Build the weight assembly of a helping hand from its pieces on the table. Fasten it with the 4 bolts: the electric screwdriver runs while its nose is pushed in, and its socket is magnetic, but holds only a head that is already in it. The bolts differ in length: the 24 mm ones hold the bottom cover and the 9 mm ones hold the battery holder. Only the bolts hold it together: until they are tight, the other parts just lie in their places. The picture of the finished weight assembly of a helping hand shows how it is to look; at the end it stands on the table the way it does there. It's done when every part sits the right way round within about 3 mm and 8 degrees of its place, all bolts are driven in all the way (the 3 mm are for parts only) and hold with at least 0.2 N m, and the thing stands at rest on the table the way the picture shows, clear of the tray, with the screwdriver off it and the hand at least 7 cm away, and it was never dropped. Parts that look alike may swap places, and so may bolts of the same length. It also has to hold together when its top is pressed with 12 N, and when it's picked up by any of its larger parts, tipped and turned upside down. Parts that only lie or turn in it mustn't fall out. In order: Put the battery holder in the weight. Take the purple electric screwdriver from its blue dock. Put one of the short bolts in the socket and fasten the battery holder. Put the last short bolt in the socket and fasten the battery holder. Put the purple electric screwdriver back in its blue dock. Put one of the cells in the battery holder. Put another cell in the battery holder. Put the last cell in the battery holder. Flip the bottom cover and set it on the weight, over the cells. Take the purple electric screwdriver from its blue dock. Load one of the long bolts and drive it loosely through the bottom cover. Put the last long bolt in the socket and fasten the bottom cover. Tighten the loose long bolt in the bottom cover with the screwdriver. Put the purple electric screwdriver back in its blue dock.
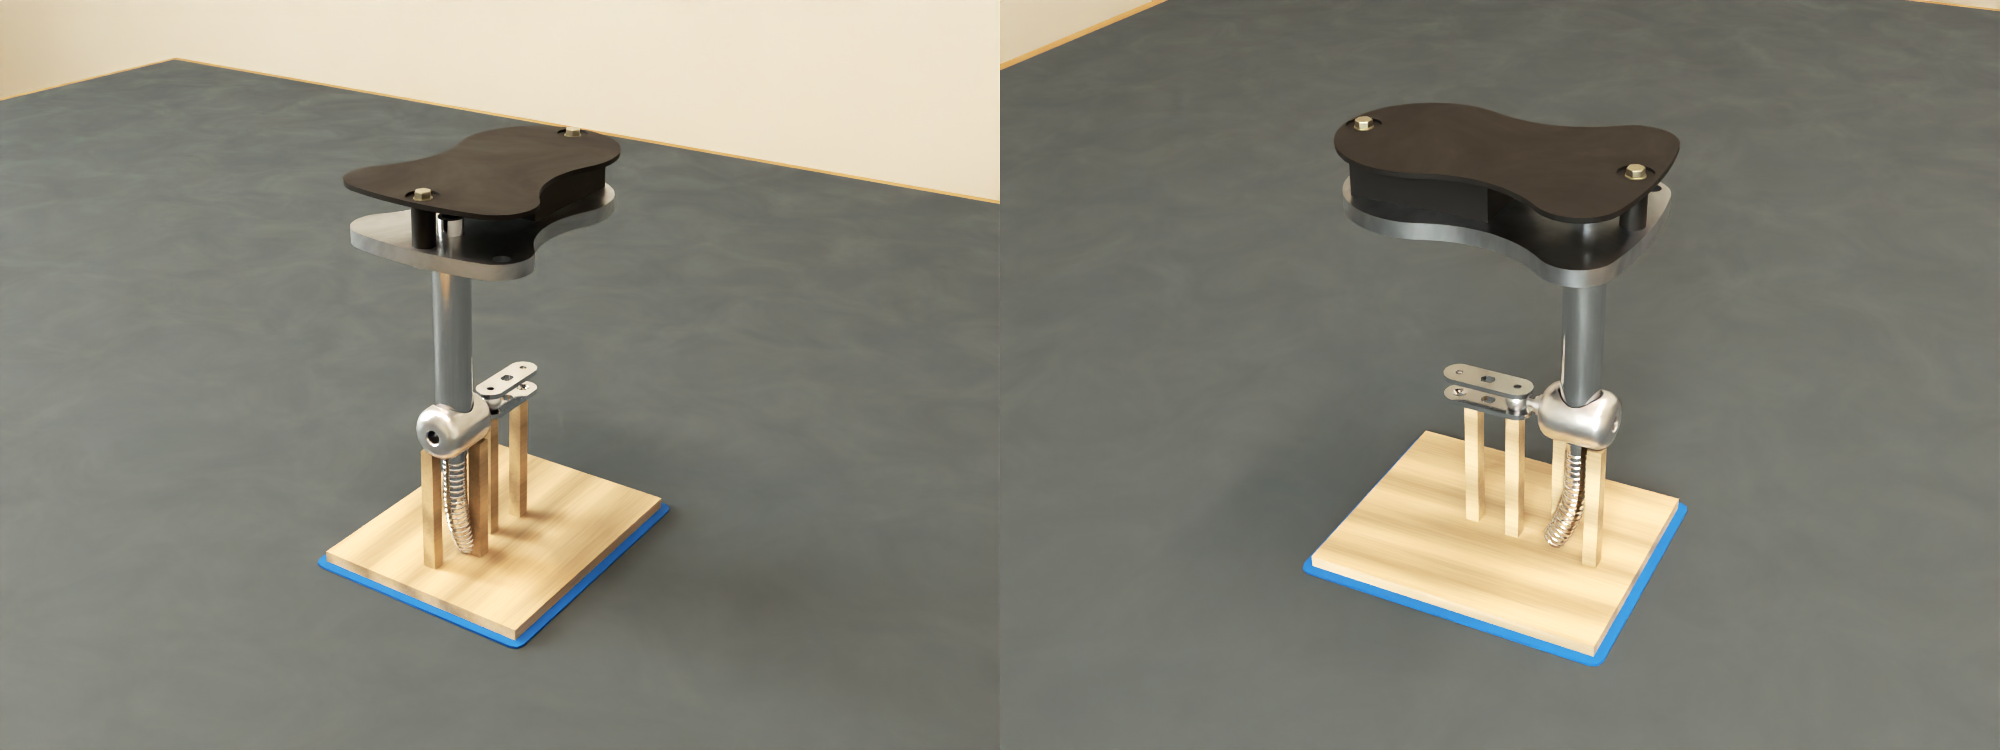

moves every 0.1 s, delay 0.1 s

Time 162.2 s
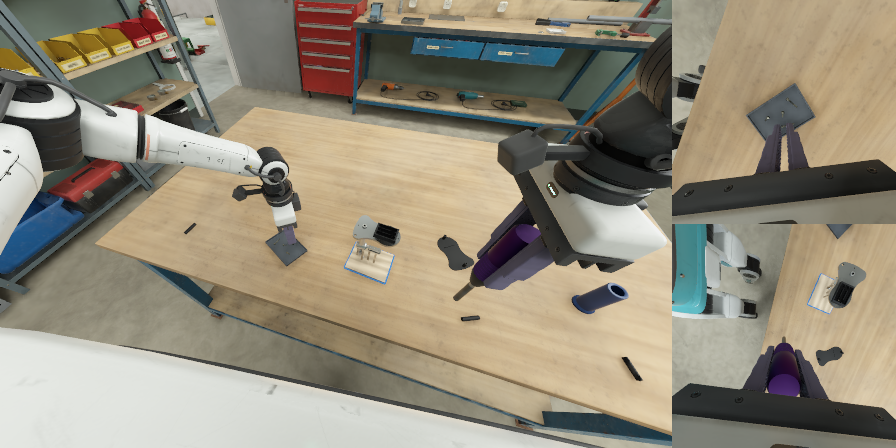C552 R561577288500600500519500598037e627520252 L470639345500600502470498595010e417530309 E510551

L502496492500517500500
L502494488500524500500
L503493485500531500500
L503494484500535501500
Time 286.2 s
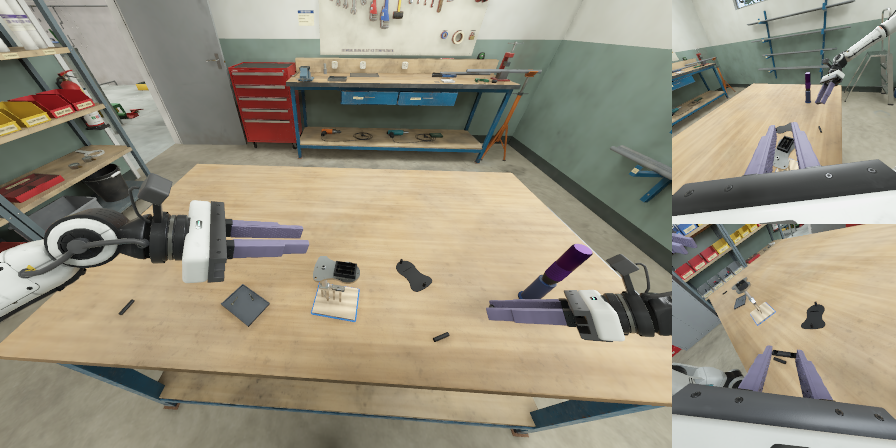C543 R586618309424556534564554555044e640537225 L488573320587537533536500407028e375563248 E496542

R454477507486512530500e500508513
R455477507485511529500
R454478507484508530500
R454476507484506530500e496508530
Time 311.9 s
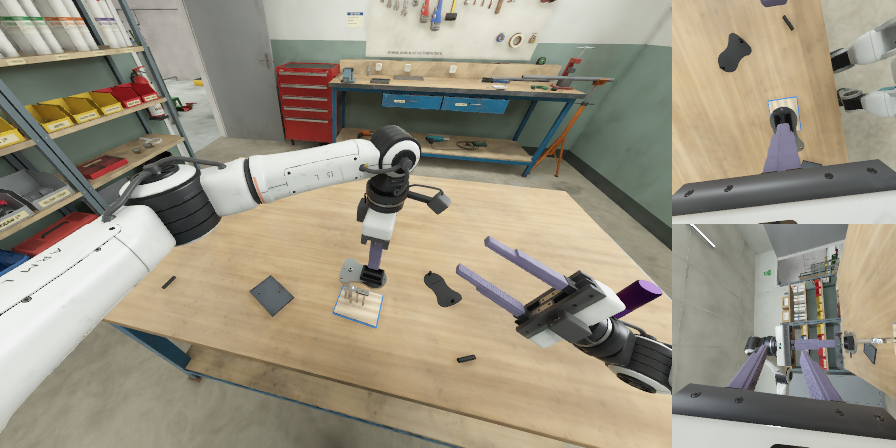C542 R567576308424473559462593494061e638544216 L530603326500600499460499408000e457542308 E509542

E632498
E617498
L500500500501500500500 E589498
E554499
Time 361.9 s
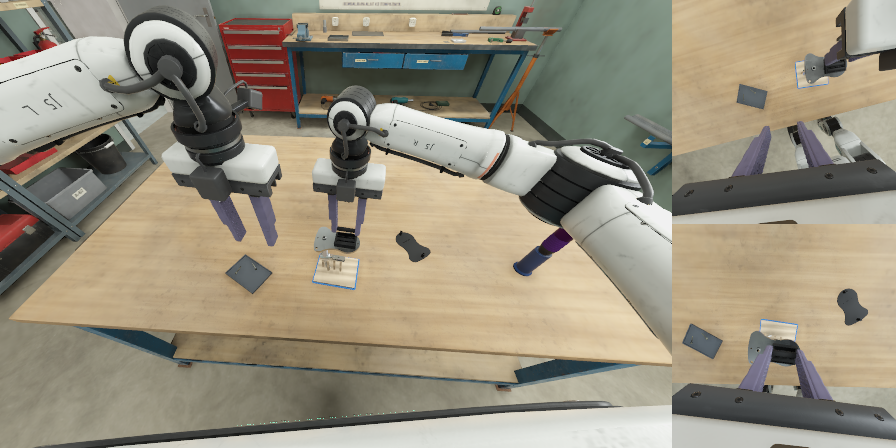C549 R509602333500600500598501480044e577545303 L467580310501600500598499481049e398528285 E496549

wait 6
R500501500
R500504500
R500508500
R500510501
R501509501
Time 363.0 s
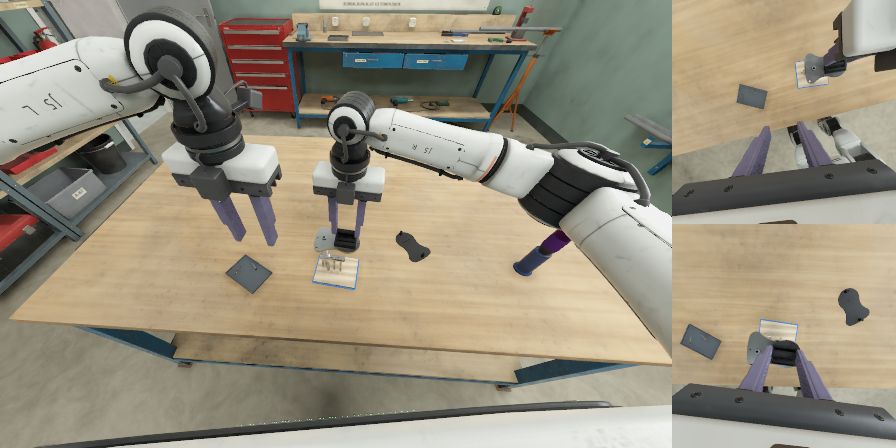C549 R509605333500600500598500480044e577546303 L467580310501600500598499481049e398528285 E496549

R501506500
hold
R501501500
R502500500
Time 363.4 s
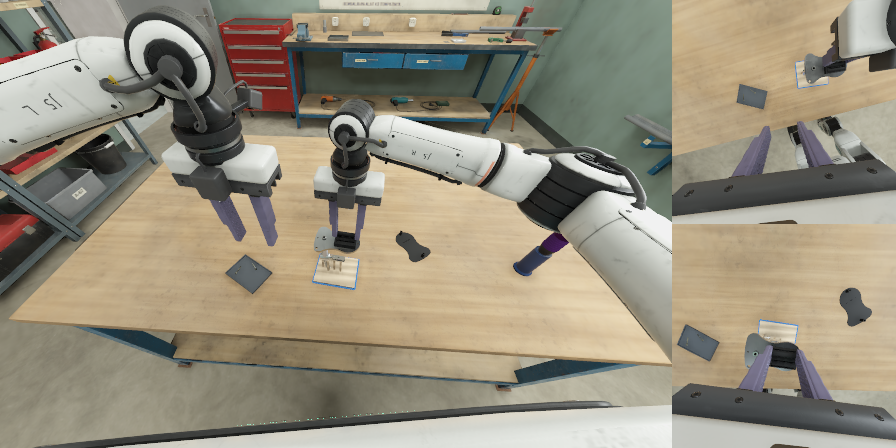C549 R510607334500600500598501480044e577547303 L467580310501600500598499481049e398528285 E496549

R502500499
R502500499
hold
hold
hold
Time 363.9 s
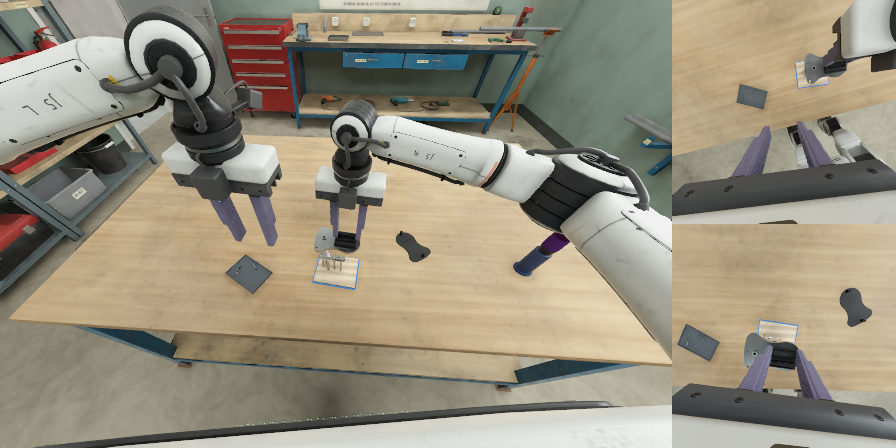C549 R510607333499600501598501481044e578547303 L467580310501600500598499481049e399528285 E496549

hold
R502500500499500499514
R502500500499500499507
hold
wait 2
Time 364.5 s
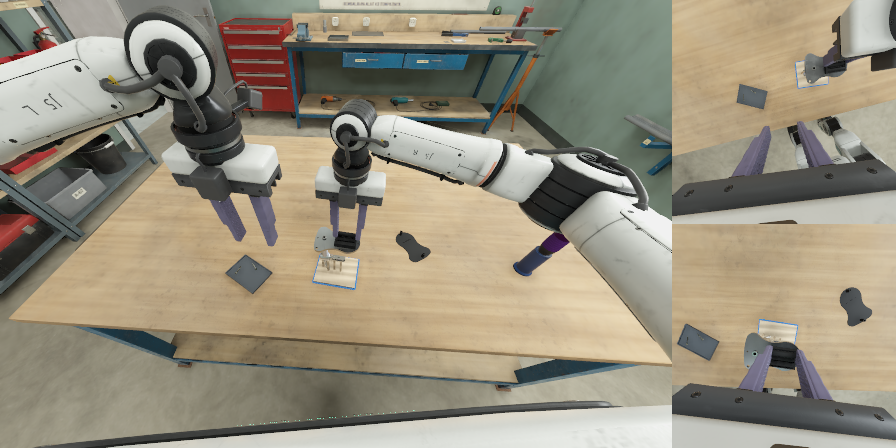C549 R510607333499600500598501481049e578547303 L467580310501600500598499481049e399528285 E496549

hold
hold
R500498500
R500495500
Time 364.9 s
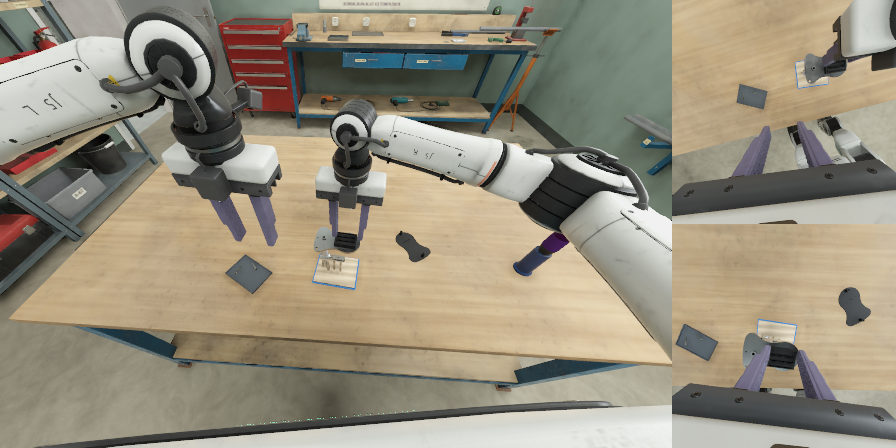C549 R511607333500600500598500481051e578547303 L467580310501600500598499481049e399528285 E496549

R499493500
R499494500
R500497500
R500499500
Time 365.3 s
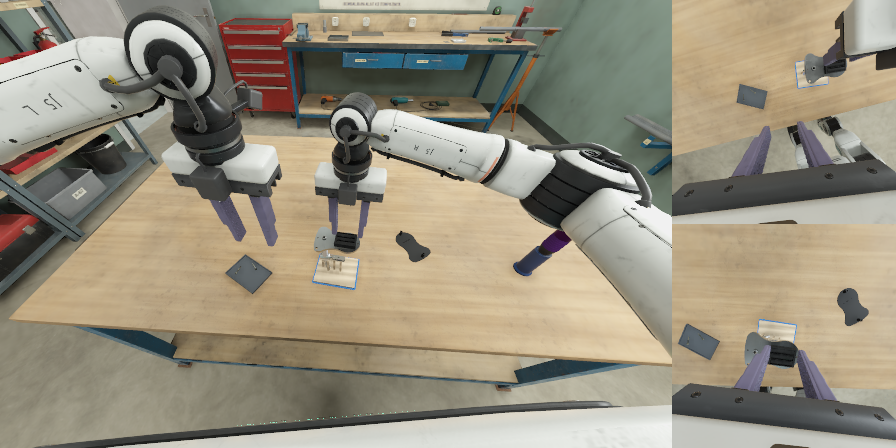C549 R510604333500600500598500481051e578546303 L467580310501600500598499481049e399528285 E496549

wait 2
R500500500500500500496
R500500499
R499500498
R499501497
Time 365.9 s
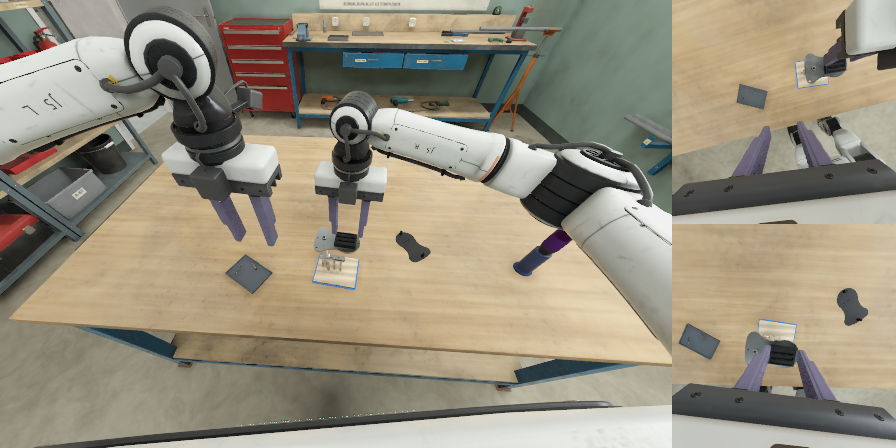C549 R510604333500600500598500481051e578546303 L467580310501600500598499481049e398528285 E496549

R499501496
R499500496500500500496
R498500496
R498502496500500500496
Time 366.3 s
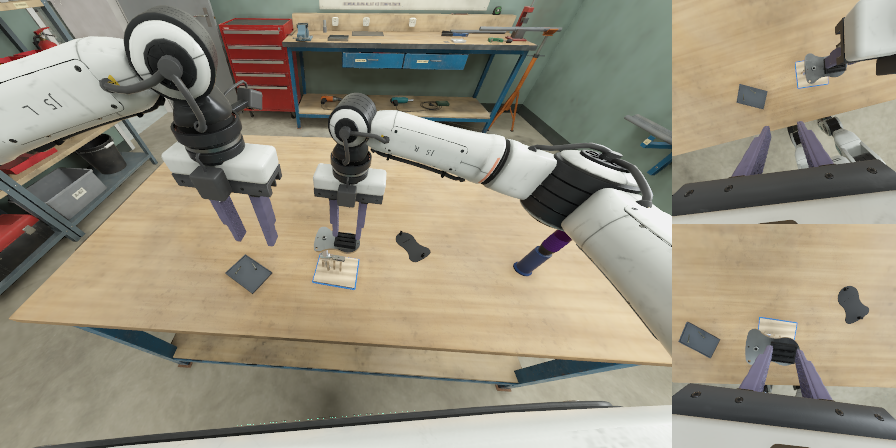C549 R510604332500600500598500481043e578546303 L467580310501600500598499481049e398528285 E496549

R499503497
R500505499500500500496
R500506500
R500505500500500500496
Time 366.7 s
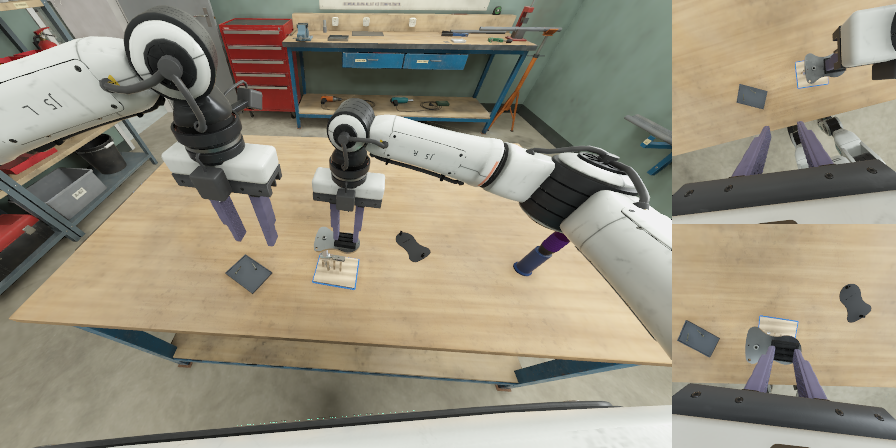C549 R509606331500600500598500481035e578547303 L467580310501600500598499481049e398528285 E496549

R500504500
R500503500500500500496
hold
R501502500500500500496
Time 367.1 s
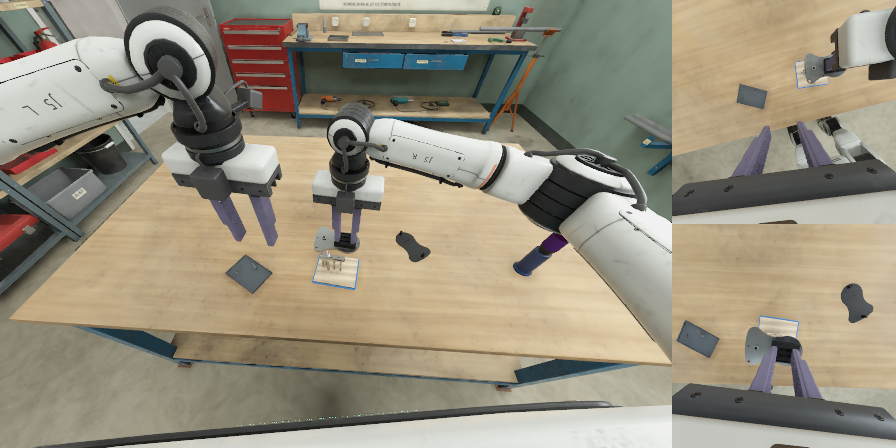C549 R509607331499600500598501481027e578548303 L467580310501600500598499481049e399528285 E496549

hold
R500502500500500500496
hold
R500502500500500500496
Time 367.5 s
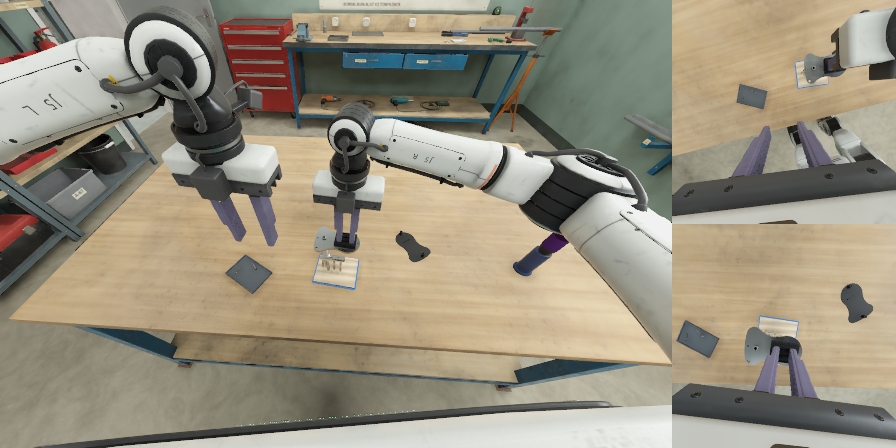C549 R509607331499600500598501481019e578548303 L467580310501600500598499481049e398528285 E496549

R500501500
R500497500500500500496
R500492500
R500486500500500500497
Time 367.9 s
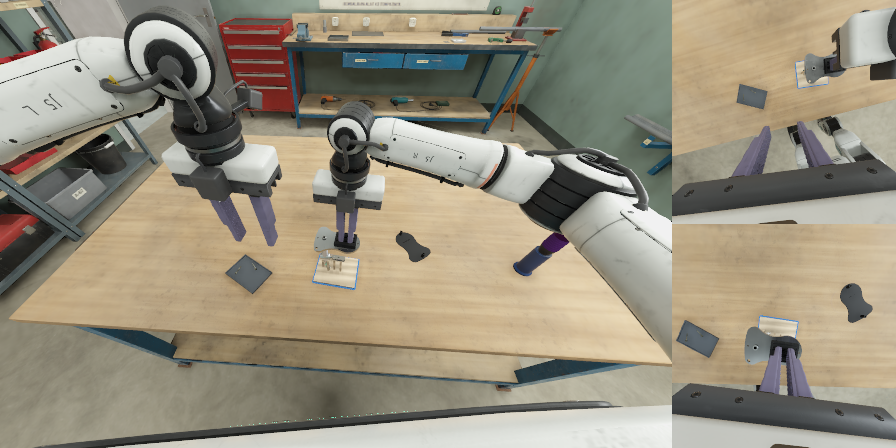C549 R509606330500600500598500481010e578547303 L467580310501600500598499481049e398528285 E496549

R500485500
R499487500500500500497
R500492500
hold
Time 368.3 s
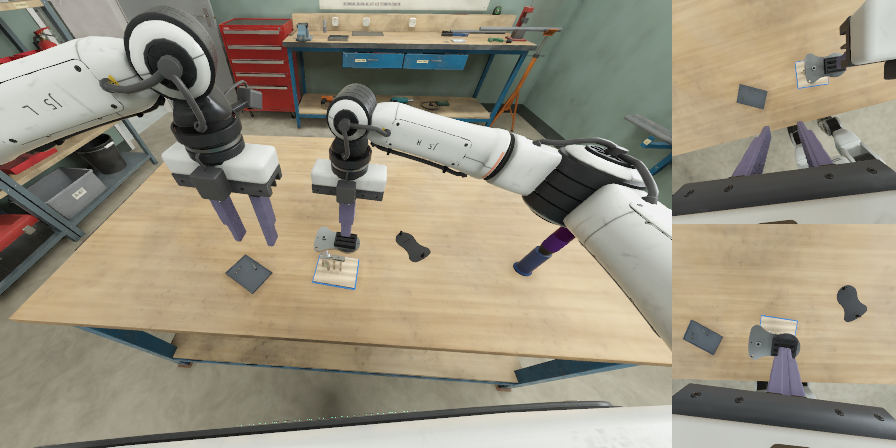C549 R509600331500600500598500481000e578545303 L467580310501600500598499481049e398528285 E496549

hold
R500500500
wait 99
R501499501500500500532
R505498504500502500500
R511496508500504500500
R519495514500507500500
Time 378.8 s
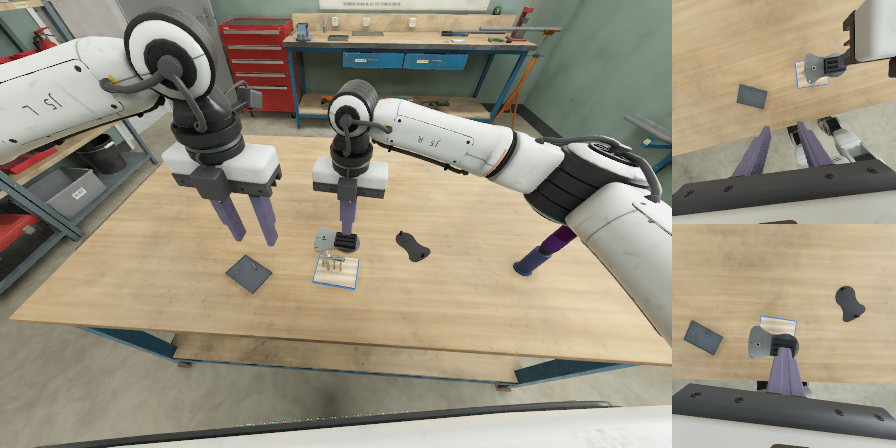C549 R510600331500600500598500480008e578544303 L467580310501600500598499481049e399528285 E496549

R527496520500511500500
R534500524500514500500
R538506527500515500500
R538515528500516500500
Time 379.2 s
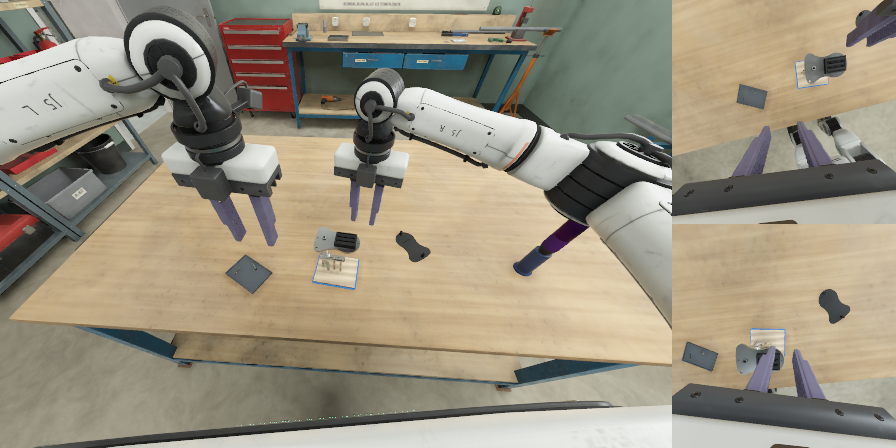C549 R522598339500600500593500465032e585543302 L467580310501600500598499481049e399528285 E496549

R537522528501517500500
R535528526501516500500
R532533524500516500500
R530536522500516500500
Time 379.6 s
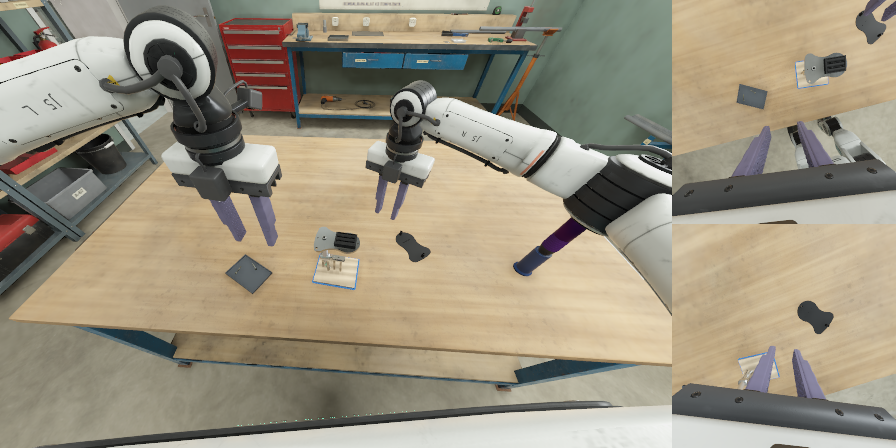C549 R538607351499600500582501443032e591546299 L467580310501600500598499481049e398528285 E496549

R527539520501516500500
R525541519501516499500
R523540517501516499500
R519535514501514500500
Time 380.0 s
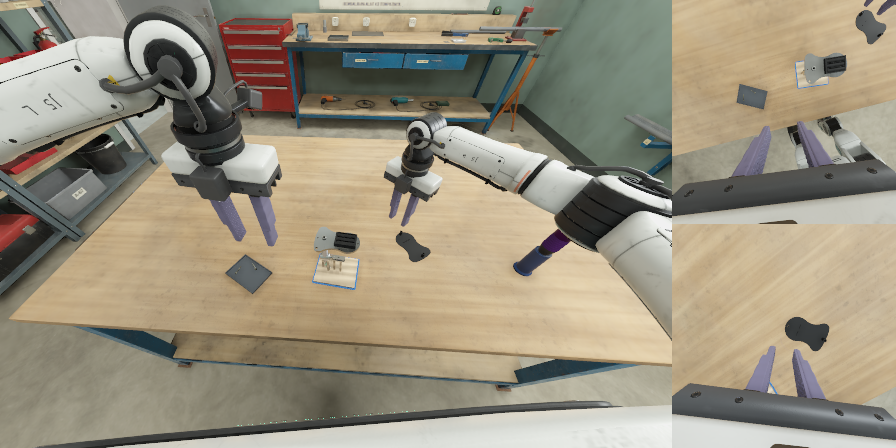C549 R550624360499600500565500424032e591553298 L467580310501600500598499481049e398528285 E496549

R515528511501510500500
R509519508501507500500
R505512504501504500500
R502505502501502500500
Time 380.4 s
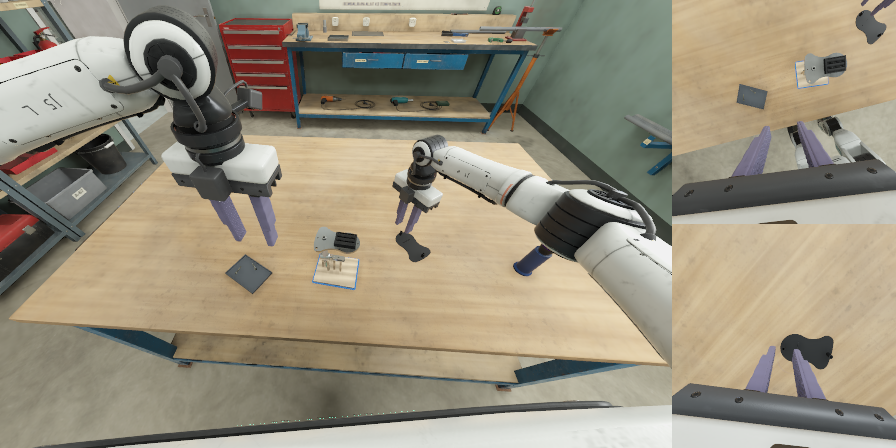C549 R558637365499600500551500414032e587558298 L467580310501600500598499481049e398528285 E496549

hold
R500500500
hold
hold
hold
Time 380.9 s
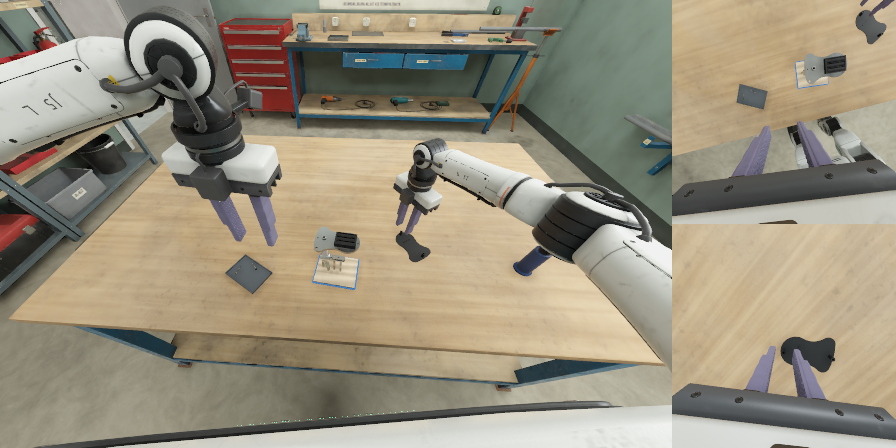C549 R558638365500600501550501413032e587558298 L467580310501600500598499481049e398528285 E496549

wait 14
R500501500500500500492
R499503500
R498506499
R498510499
R499512499
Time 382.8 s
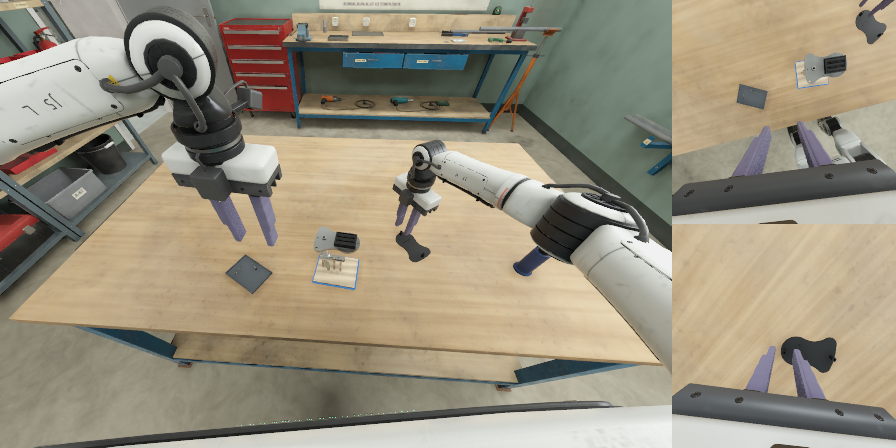C549 R558640365499600501550501413029e587559298 L467580310501600500598499481049e398528285 E496549

R500512500
R500509500
R499506500
R500504500
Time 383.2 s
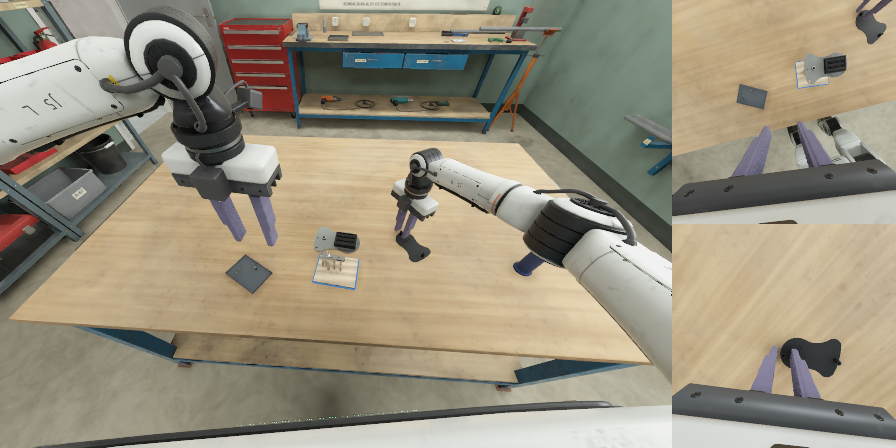C549 R557645365499600501550501413024e585561297 L467580310501600500598499481049e398528285 E496549

R500502500
hold
R500500500500499500476
hold
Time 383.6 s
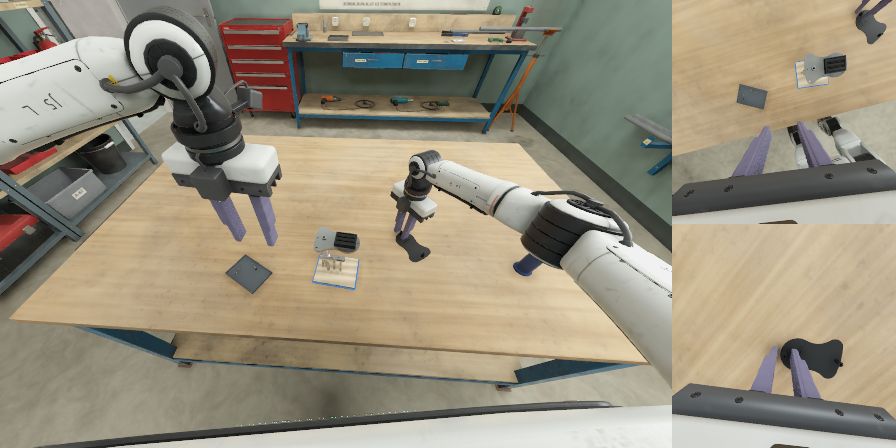C549 R557646365500600501550501413024e584561297 L467580310501600500598499481049e398528285 E496549

hold
hold
hold
hold
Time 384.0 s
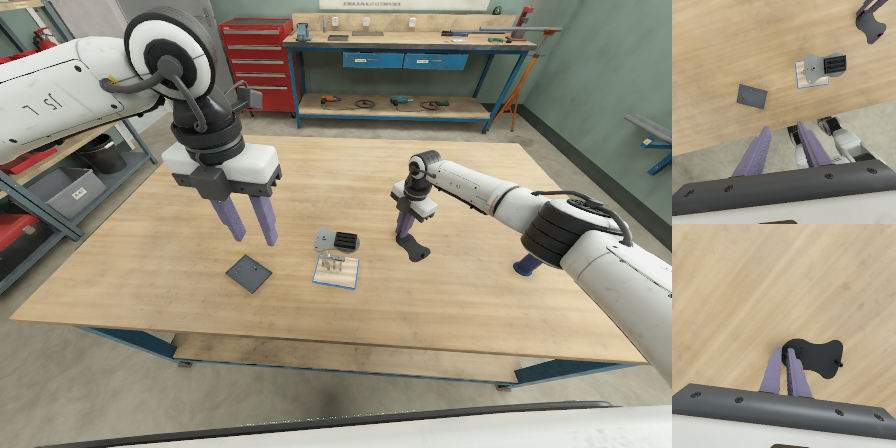C549 R557646365499600501551501414008e584561297 L467580310501600500598499481049e398528285 E496549

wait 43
R500499500 L501500501500501499530
R500497500 L502500502501503496500
R498492499500499501500 L504500503501506493500
R495485497500498504500 L506501503502510488500
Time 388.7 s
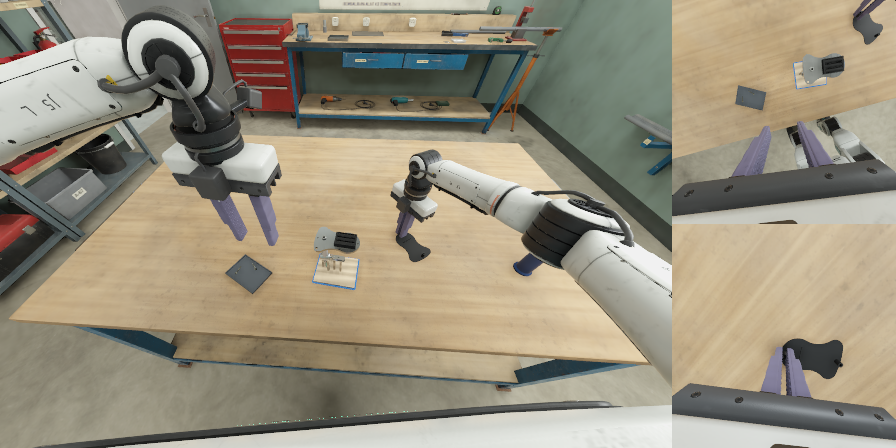C549 R557645365500600501551501414008e585561297 L468580311504600501598497479055e397529284 E496549

R492477495500495508500 L510501505504514483500
R488468493500491512500 L513500507506518479500
R483461490500489516500 L514500507508520476500
R478457487501487520500 L514499507510520474500
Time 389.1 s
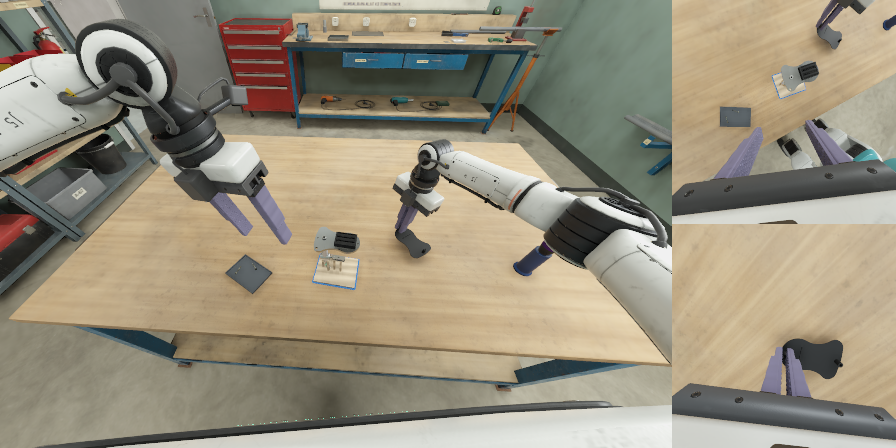C549 R554635363488599501557508418008e592558296 L472581313528596503588476459079e390536278 E496549

R475454484502485523500 L514498508512520474500
R475453483503484524500 L515497508514519475500
R474453483505485524500 L514497508516517475500
R472454482506486524500 L513497508518516474500
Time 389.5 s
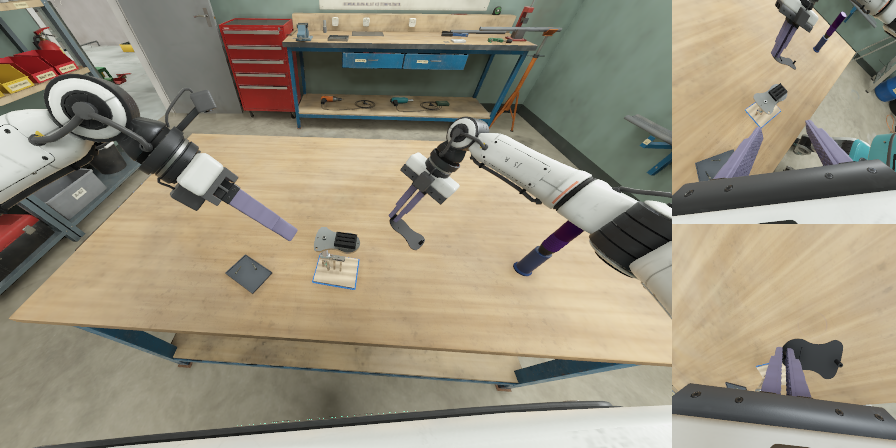C549 R544615357458591499567531433008e604557290 L478580316563577504557457430079e381547267 E496549

R472454481507487524500 L513496508520514474500
R472454481508488525500 L512495508521512475500
R471455480510489525500 L511495507522510475500
R470457478511489524500 L511495507523508475500
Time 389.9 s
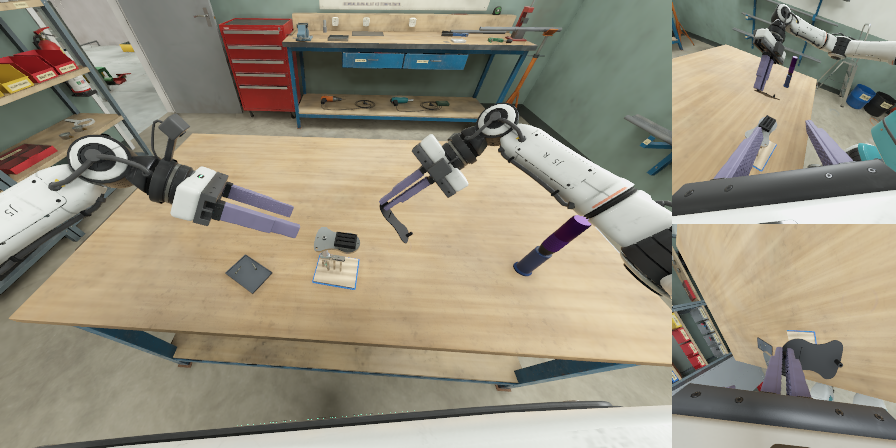C549 R531595349429570498562562452008e611559284 L484578320589546505523465409079e378559258 E496549

R469458477511490524500 L509495507522506477500
R468460476512492524500 L507496506519504481500
R466463475513494524500 L505497505515502485500
R465467474513495524500 L503498503510501489500
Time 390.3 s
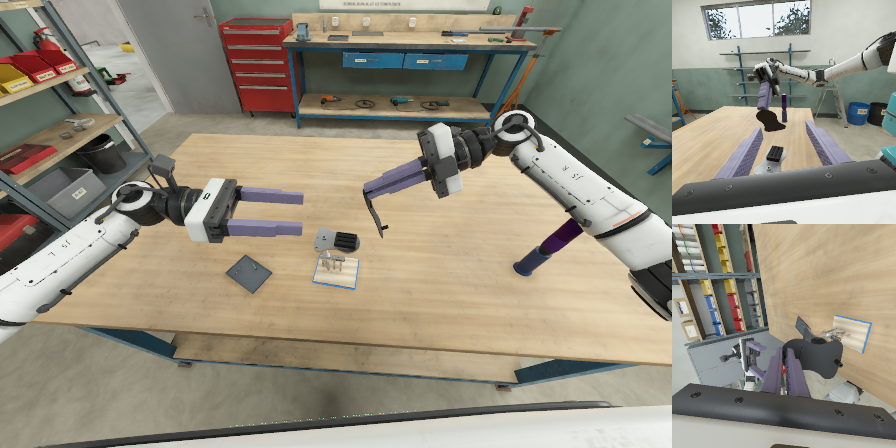C549 R518577339409541496541588474008e614565278 L488576323599512505506490401079e384575253 E496549

R466473475512496523500 L502499501506500494500
R471480478511497520500 L501499500
R477486481509498516500 L501499500501500499500
R484491487506499510500
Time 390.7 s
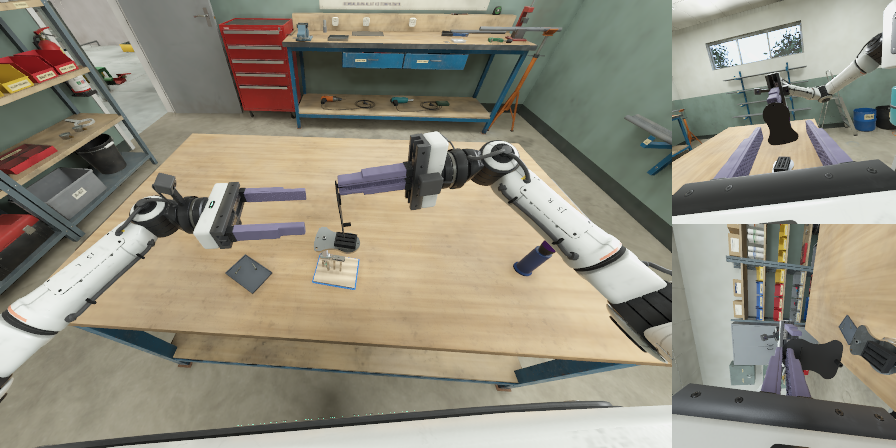C549 R503565328401510495510599494008e611577272 L489575324600500505505500400079e388581252 E496549

R491495492503500506500
hold
R499501499
hold
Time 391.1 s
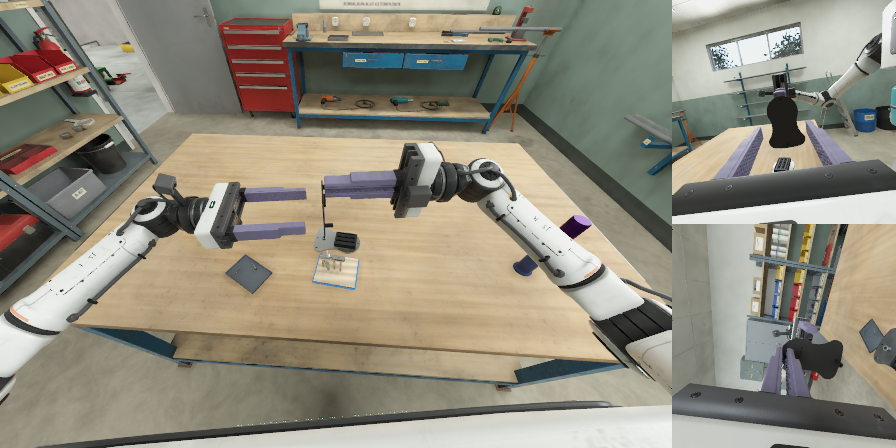C549 R498562324400500495500600500008e608582270 L489575324600499505505501400079e389581252 E496549

hold
R500500500
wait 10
L500500500500500500494
L502500500
L506501500
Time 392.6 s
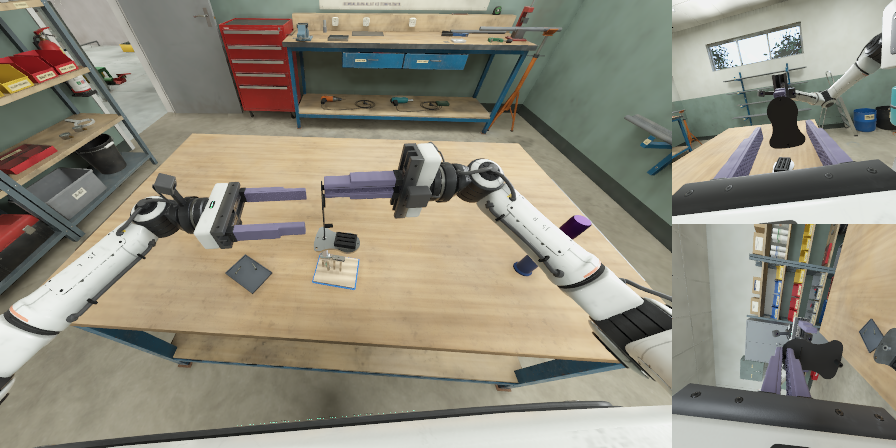C549 R498562324400500495500600500008e608582270 L489575324600500505505501400079e388581252 E496549

L511501500499501499500
L516501501
L517501501500500499500
L514500501500500499500
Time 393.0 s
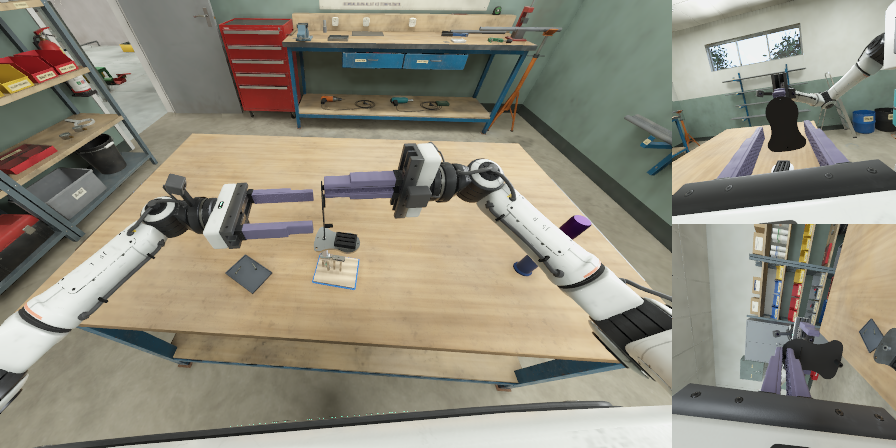C549 R498562324400500495500600500008e608582270 L494576324600499504504500400073e391583254 E496549

L509500500e502500505
L505500500
L502500500500500500503
L501500500
